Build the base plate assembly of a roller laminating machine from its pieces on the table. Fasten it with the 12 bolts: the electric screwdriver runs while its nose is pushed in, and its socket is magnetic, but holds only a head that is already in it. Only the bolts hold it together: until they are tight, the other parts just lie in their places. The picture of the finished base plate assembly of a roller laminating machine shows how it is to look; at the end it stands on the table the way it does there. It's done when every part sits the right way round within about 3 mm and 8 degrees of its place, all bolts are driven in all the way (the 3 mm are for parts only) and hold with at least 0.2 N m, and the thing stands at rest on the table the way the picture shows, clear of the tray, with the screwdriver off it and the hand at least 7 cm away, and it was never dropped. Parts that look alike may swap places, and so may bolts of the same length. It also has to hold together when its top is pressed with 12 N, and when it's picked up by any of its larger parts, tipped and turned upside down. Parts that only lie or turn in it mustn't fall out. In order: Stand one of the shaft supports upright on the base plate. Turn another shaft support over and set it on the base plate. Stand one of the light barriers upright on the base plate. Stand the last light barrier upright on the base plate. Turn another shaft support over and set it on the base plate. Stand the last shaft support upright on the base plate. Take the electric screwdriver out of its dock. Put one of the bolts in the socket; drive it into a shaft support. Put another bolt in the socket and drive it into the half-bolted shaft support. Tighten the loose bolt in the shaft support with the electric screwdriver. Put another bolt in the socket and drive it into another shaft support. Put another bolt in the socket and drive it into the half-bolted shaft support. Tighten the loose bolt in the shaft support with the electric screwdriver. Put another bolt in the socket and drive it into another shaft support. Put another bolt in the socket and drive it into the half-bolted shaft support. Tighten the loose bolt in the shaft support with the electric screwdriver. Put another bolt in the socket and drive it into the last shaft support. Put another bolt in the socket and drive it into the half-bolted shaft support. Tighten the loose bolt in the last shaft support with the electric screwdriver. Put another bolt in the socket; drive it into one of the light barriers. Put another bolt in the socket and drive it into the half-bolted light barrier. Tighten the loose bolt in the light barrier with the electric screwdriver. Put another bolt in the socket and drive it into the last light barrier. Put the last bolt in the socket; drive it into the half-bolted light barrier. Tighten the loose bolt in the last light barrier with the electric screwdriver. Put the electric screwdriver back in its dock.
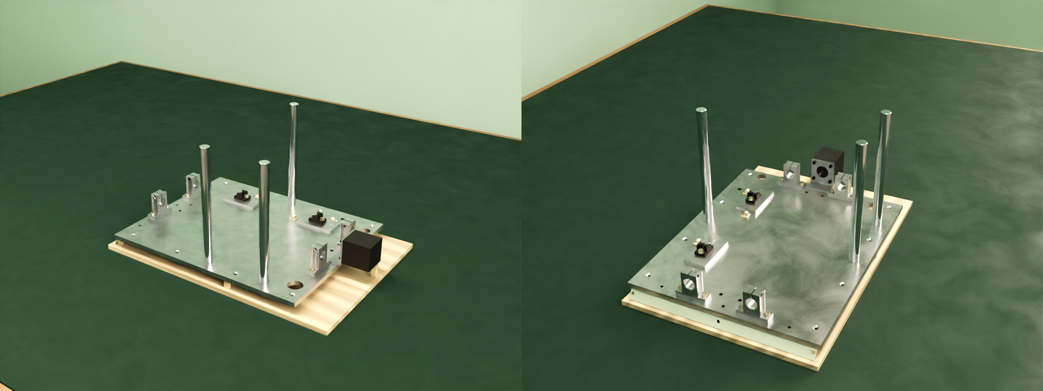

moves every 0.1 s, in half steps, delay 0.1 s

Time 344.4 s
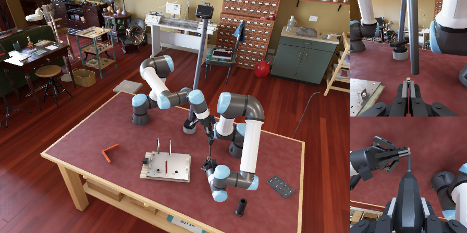C537 R555731509538592496510500600032 L555780507491512599600500509002

hold
hold
hold
hold
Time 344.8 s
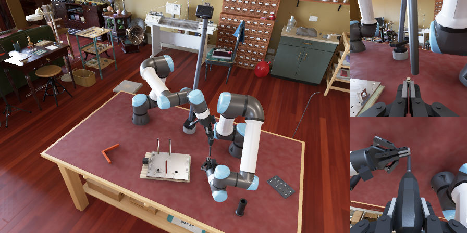C537 R555731509538592496510500600032 L555780507491512599600500509002

hold
hold
hold
hold
hold
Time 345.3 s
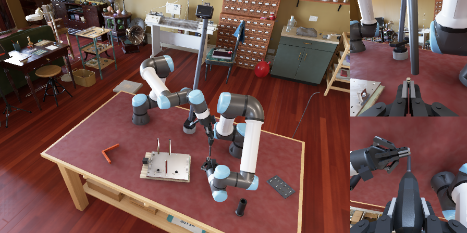C537 R555731509538592496510500600032 L555780507491512599600500509002

hold
hold
hold
hold
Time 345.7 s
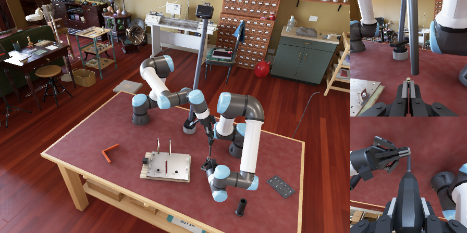C537 R555731509538592496510500600032 L555780507491512599600500509002

hold
hold
hold
hold
hold
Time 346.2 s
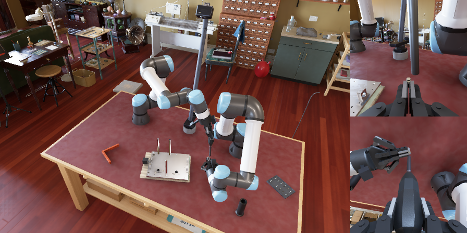C537 R555731509538592496510500600032 L555780507491512599600500509002

R500496500 L497500499
R496496500 L495500498500496500500
R486496497 L487500494500492500500
R477496492 L477500492500486500500
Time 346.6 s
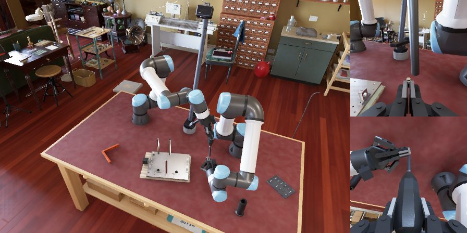C537 R555731509537593496510500600032 L555780507490512599600500510002

R470496489 L472500490500482500500
R465500488 L467500487500480500500
R462500487 L467500487500478500500
R465500488 L470500489500480500500
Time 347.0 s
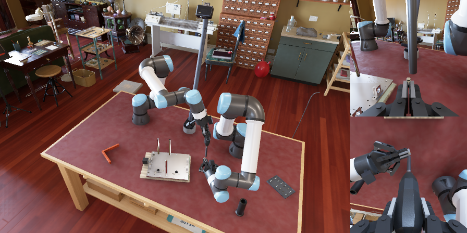C537 R549730507536593496510501600032 L549780505479512597598500522002

R475498491 L475500491500484500500
R483496494 L483500494500490500500
R490498496 L490500497500492500500
hold
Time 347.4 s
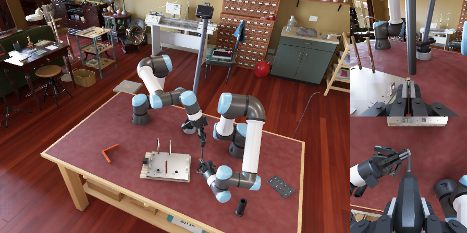C537 R543730505536593496510501600032 L543780503468512594595500533002

hold
hold
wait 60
L504496499
L509490496
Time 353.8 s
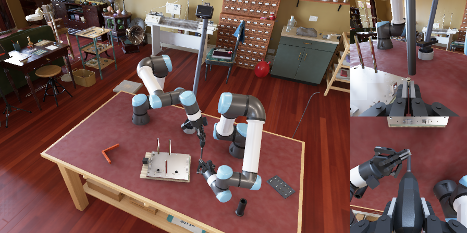C537 R542730505536593496510501600032 L543780503466512593594500534002

L509488496
L504490499
L500492500
L500492500
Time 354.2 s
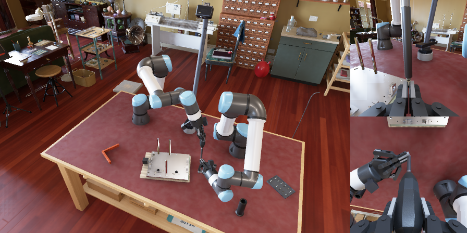C537 R542730505536593496510501600032 L544778502466512593594500535002

L500490500
L500488500
L500488500
L500490500
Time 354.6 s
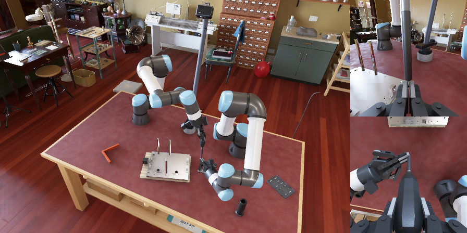C537 R542730505536593496510501600032 L544776502466513593594500534002

L500492500
hold
L500500500
L500506500
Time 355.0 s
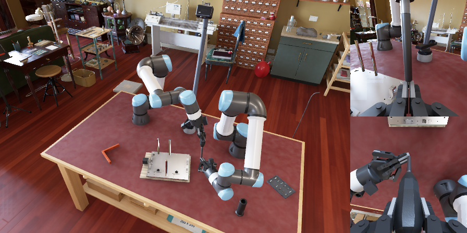C537 R542729505536593496510501600032 L544775502466513593594500534002

L500506500
hold
hold
hold
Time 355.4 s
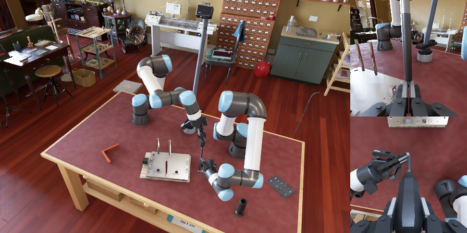C537 R542730505536593496510501600032 L544776502466512593594500534002

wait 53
L500500500501500502514
L500500500501500502504
hold
hold
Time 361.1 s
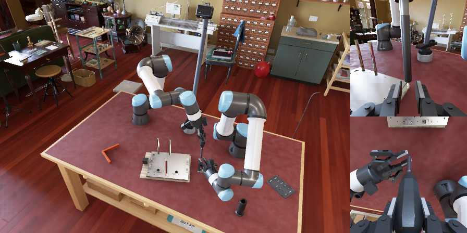C537 R542731505536593496510500600032 L544776502466512593594501534011

R500496500499500498500
hold
hold
L502502495
L506502487
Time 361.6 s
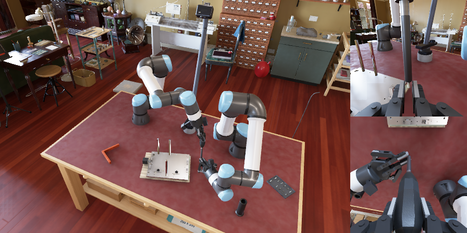C537 R542730505536593496510500600032 L544776502466512593594501534011

L508502482499500498500
R494500502 L514504477497498497500
R486504503 L526504474494496496500
R474514506 L539504480490492491500
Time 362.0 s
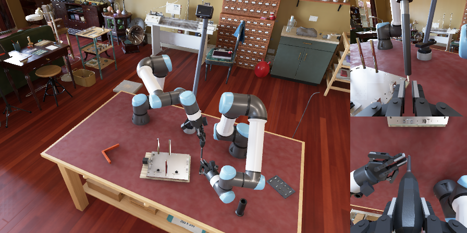C537 R542730505536593496510501600032 L546777498465513593594500535010

R459524510501500502500 L552506485484486487500
R447536513 L561508491481482484500
R441548515501500504500 L569508494479482480500
R446554515500500504500 L572508497478480479500
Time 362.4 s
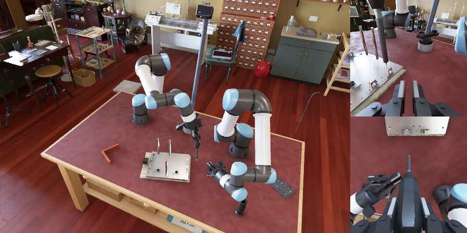C537 R534736507536593496510501600032 L557778494458526587589496545010

R456554514 L572508497480480478500
R469550508 L571508495482480477500
R484542504 L571508495482480477500
R493536503501500502500 L573508494481478475500
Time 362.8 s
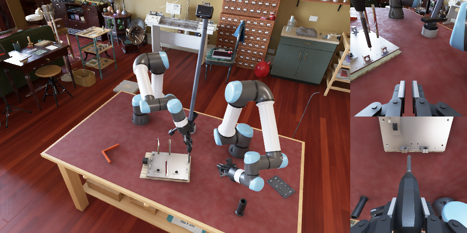C537 R524748509535594496510501600032 L573780493450544575580490559010

R496526501 L571510495484478476500
R500518500 L571510495486478476500
R500510500 L571510495488476475500
R500506500 L573510494488476475500
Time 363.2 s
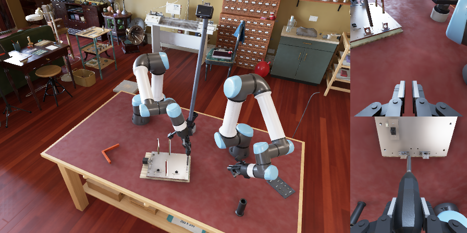C537 R523755510534594496510501600032 L589782492447561559565485574010

L573512494488476475500
L573512494490476474500
L571512495490476476500
L573512494490476476500
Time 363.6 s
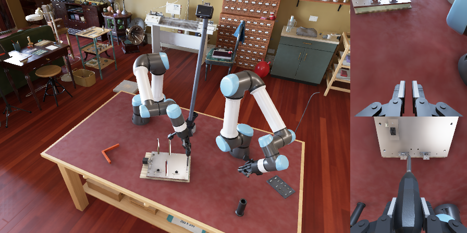C537 R523756510534594496510501600032 L606784491449575543546482587010

L571512495492476475500
L573512494492474475500
L573514494492474475500
L573514494495474476500
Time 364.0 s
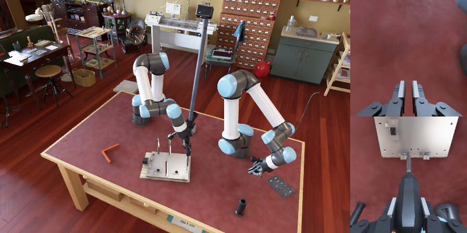C537 R523756510534594496510501600032 L622787490456585528524482595010

L573514494495472476500
L573514494495472476500
L573516494495474476500
L571518495495474476500
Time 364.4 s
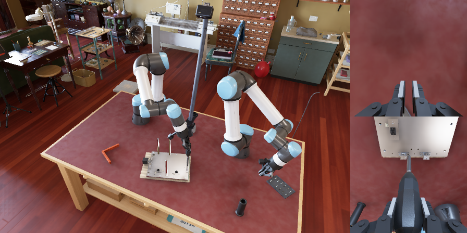C537 R523756510534594496510501600032 L638790488466593516500484599010

L573518494495472476500
L573516494495472476500
L573518494495472478500
L573518494497470477500
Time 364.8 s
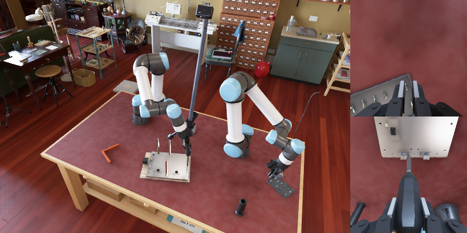C537 R523756510534594496510501600032 L655793487480598506477489597010

L571520495497472477500
L561522495496476480500
L550526495498480484500
L535526497497486488500
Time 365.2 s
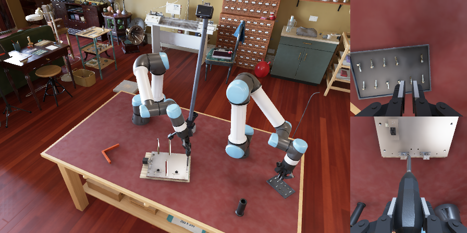C537 R523756510534594496510501600032 L670798486494600501456496590010

L521524498497492493500
L508520499498496494500
L502514499
L502508499
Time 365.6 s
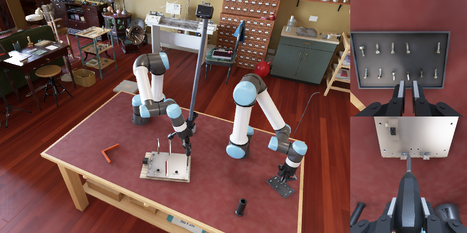C537 R523756510534594496510501600032 L675803486499600500449500586010

hold
hold
hold
hold
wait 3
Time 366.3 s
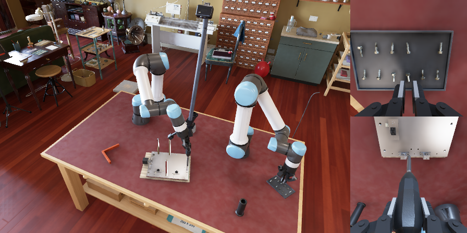C537 R523756510534594496510501600032 L675804486500600499449501586010

hold
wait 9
R499500498
R497500497
R497502497
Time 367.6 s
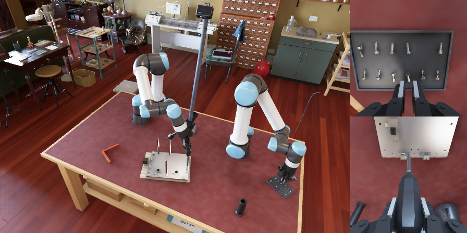C537 R523756510534594496510501600032 L675804486500600499449501586010

R499502496
R499502498
R499502498
R500504500
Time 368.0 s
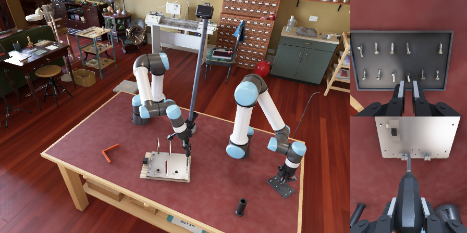C537 R523756509534594496510501600032 L675804486500600499449501586010

R498506501
hold
R500500500
hold
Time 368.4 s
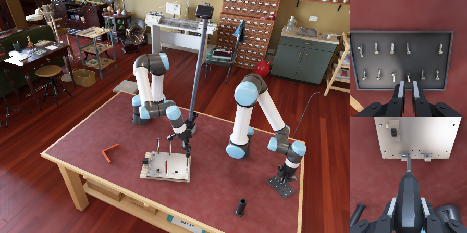C537 R522758509534594496510501600032 L675804486500600499449501586010

hold
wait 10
R497498499
R497500499
R498502501
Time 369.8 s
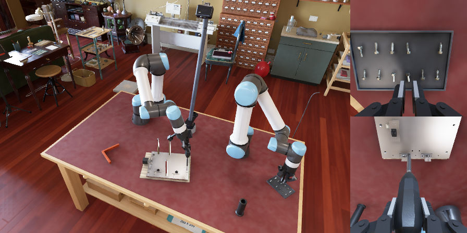C537 R522758509534594496510501600032 L675804486500600499449501586010

R500504500
R500504500
R500504500
hold
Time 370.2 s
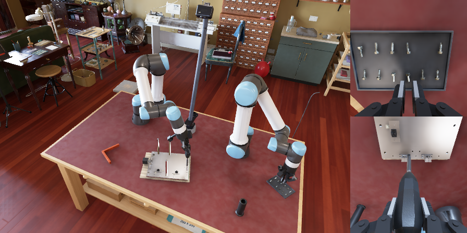C537 R522759509534594496510501600032 L675804486500600499449501586010

hold
hold
hold
hold
hold
R500500500
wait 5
R500498500
R500496500
hold
R502496499
R502500499
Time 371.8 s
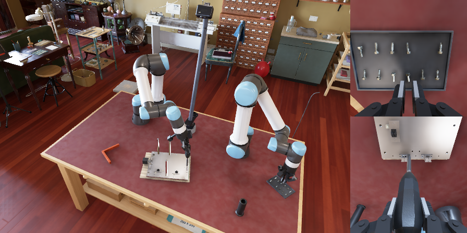C537 R522758509534594496510501600032 L675804486500600499449501586010

R500502500
R500502500
hold
hold
hold
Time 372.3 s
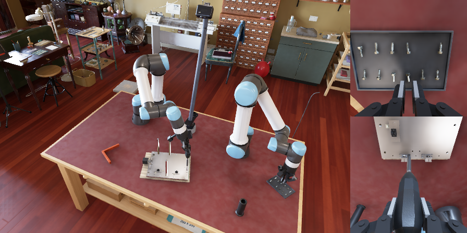C537 R523759509534594496510501600032 L675804486500600499449501586010

hold
R500502500
R500504500
R500508500
R500510500
R500510500
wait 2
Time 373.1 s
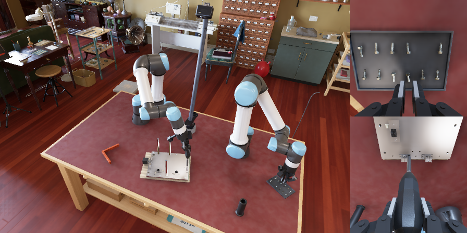C537 R523759509534594496510501600032 L675804486500600499449501586010

hold
hold
hold
hold
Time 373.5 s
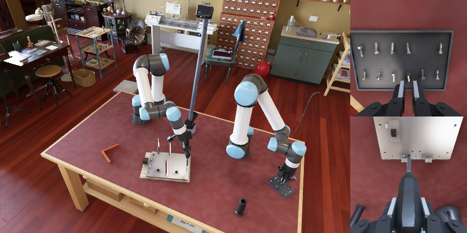C537 R523760509534594496510501600032 L675804486500600499449501586010

hold
hold
hold
hold
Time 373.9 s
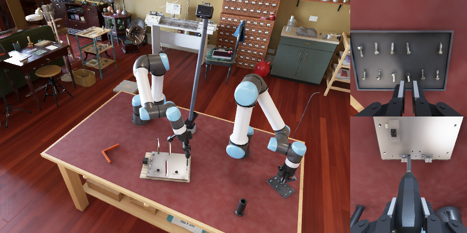C537 R523760509534594496510501600032 L675804486500600499449501586010

hold
hold
hold
hold
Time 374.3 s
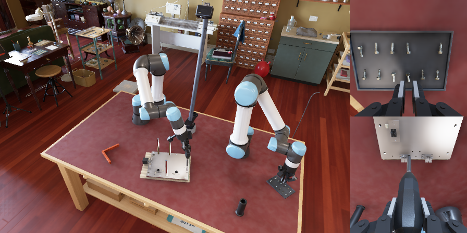C537 R523760509534594496510501600032 L675804486500600499449501586010

hold
hold
hold
hold
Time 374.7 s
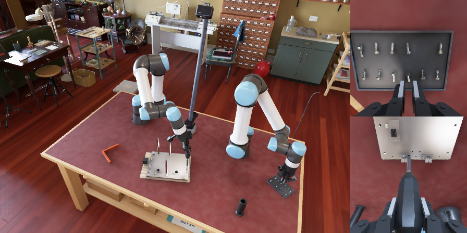C537 R523760509534594496510501600032 L675804486500600499449501586010

hold
hold
hold
hold
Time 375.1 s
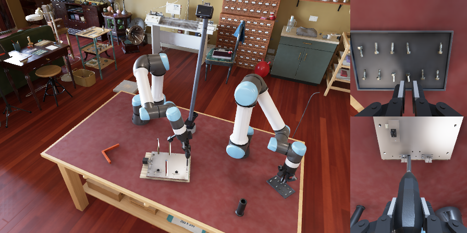C537 R523760509534594496510501600032 L675804486500600499449501586010

hold
hold
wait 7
L499504498
L497506499
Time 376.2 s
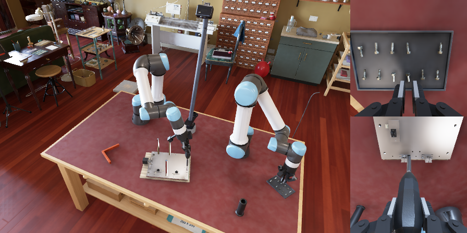C537 R523760509534594496510501600032 L675804486500600499449501586010

L498510501
L500510500502498499500
L500510500
L500506500500500500503
